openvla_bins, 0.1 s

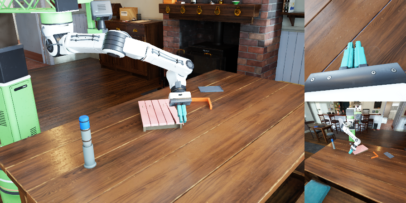R 134 79 1266, 10 92 -38, -99 7 -9, 6. Base. Camera 625, -3 -93 -36

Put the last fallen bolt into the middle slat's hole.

124 121 141 144 111 126 0 128 128 128
